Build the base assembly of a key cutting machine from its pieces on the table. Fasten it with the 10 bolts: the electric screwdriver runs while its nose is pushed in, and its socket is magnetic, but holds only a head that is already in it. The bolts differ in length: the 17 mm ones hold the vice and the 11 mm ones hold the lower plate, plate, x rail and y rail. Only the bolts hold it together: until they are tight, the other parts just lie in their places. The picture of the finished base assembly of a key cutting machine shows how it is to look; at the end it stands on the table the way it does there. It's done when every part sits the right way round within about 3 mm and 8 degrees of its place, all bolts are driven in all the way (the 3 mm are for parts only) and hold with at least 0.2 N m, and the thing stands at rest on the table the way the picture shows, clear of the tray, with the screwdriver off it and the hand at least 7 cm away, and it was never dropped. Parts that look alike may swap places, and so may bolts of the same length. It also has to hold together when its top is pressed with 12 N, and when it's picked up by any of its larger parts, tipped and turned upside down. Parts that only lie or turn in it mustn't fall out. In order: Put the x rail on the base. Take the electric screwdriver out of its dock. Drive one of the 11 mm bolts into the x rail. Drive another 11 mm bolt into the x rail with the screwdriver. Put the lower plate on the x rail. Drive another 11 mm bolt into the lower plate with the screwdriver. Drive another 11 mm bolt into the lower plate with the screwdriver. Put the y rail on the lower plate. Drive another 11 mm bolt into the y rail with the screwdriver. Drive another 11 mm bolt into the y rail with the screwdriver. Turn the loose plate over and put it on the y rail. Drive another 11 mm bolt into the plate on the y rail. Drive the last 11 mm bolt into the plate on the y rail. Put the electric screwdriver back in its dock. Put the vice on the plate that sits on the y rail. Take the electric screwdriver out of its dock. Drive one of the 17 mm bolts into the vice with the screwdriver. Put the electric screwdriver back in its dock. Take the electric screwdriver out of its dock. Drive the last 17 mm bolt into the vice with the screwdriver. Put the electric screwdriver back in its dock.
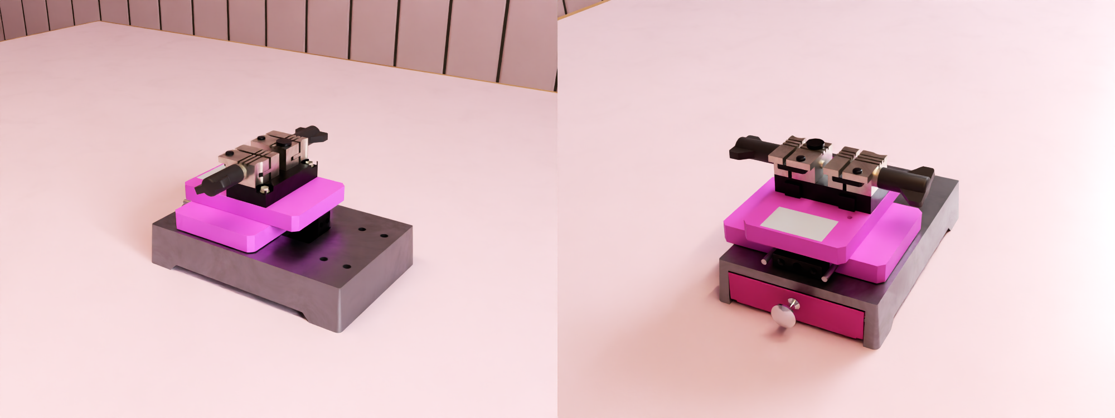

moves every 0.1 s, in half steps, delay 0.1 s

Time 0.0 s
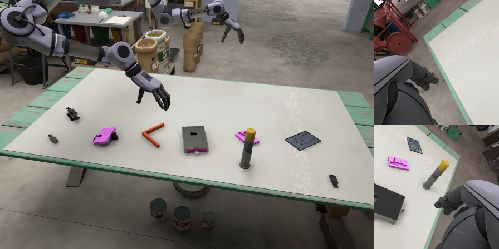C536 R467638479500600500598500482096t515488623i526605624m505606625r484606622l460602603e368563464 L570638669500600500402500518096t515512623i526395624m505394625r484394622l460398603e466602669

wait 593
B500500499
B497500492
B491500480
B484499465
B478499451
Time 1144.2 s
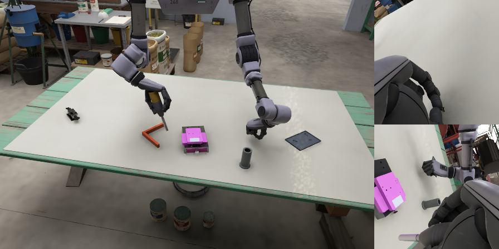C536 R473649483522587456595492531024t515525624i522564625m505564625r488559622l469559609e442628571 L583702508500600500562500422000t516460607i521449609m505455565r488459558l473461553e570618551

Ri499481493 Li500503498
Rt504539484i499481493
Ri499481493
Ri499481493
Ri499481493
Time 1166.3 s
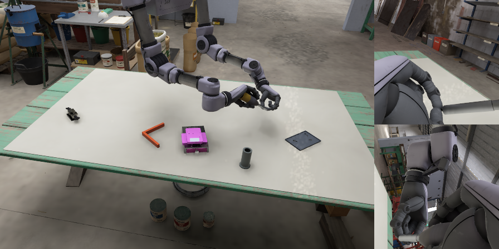C536 R574655512587549499532445577024t514525624i522564625m505564625r488559622l469559609e465625541 L596672519471564428414516549000t516460609i521449610m505456567r488459560l473462555e526624612

Ri499481493
Ri499481493 Lt500498499
Ri499481493
Ri499481493
Ri499481493 Li500502498
Ri499481493
Ri499481493
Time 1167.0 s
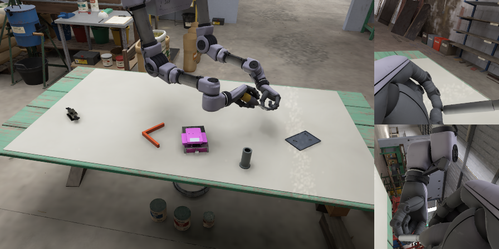C536 R575655512587549499532445577024t514525624i522564625m505564625r488559622l469559609e465625541 L596672519472564428414516549000t516460608i521449609m505456567r488459560l473462555e526624612

Ri499481493
Ri499481493
Ri499481493
Ri499481493
Ri499481493
Ri499481493
Ri499481493
Ri499481493
Ri499481493
Ri499481493
Ri499481493
Ri499481493
Ri499481493
Ri499481493
Ri499481493
Ri499481493
Ri499481493
Ri499481493
Ri499481493
Ri499481493
Ri499481493
Ri499481493
Ri499481493
Ri499481493
Ri499481493
Ri499481493
Ri499481493
Ri499481493
Ri499481493 Lt501498499
Ri499481493
Ri499481493
Ri499481493 Li500502499
Ri499481493
Ri499481493
Ri499481493
Ri499481493
Ri499481493
Ri499481493
Ri499481493
Ri499481493
Ri499481493
Ri499481493 L502502500
Ri499481493 Lt500499500i500501500
Ri499481493 Lt500501500i500499500
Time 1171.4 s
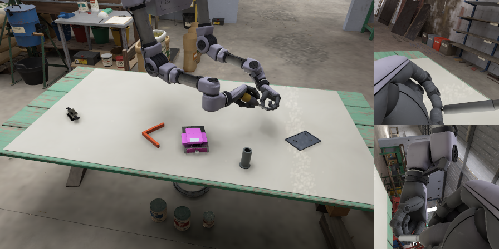C536 R574655512587549499532445577024t514525624i522564625m505564625r488559622l469559609e465625541 L596672519472564428414516549000t516460608i521449609m505456567r488459560l473462555e526624612

Ri499481493
Ri499481493 Lt500501500
Ri499481493 L500500498t500502500i500498500
Ri499481493 Lt500503500i500497500
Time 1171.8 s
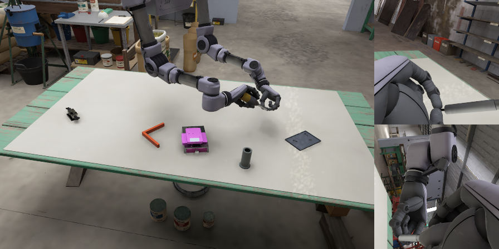C536 R574655512587549499532445577024t514525624i522564625m505564625r488559622l469559609e465625541 L596672519472564429414516549000t516461608i521448609m505456567r488459560l473462555e527624612

Ri499481493 Lt500504500i500496500
Ri499481493 Li500495500m500500502r500500501l500500501
Ri499481493 Lt500501500m500500504r500501503l500501503
Ri499481493 Lm500500505r500501504l500501503
